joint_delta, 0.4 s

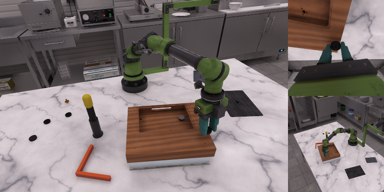R joints -7 57 26 41 -52 95 -15, 581 164 140, 10 2 -100, -18 98 0, 32. Camera 941 -127 592, -80 16 -58, 23 97 -5

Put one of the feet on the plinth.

R494572482391486533430495
